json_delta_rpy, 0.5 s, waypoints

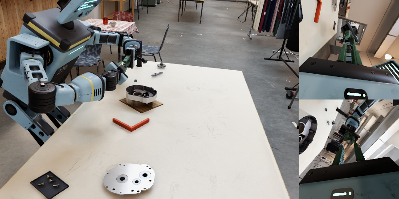R 450 -45 994, 0 100 0, -71 0 70, 30. L 448 21 992, -1 -100 -2, 0 -2 100, 16. Base. Camera 817 -1297 1446, -15 89 -44, 98 19 5

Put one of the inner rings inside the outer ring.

{"right": {"position": {"x": -0.8, "y": 6.4, "z": 0.9}, "rotation": {"roll": 0.0, "pitch": 0.0, "yaw": -0.1}}, "left": {"position": {"x": 1.7, "y": -4.4, "z": 0.6}, "rotation": {"roll": -1.3, "pitch": 0.2, "yaw": 0.3}, "grip": 0.00}, "base": {"forward": -0.1, "left": -0.1, "turn_left": 0.0}}
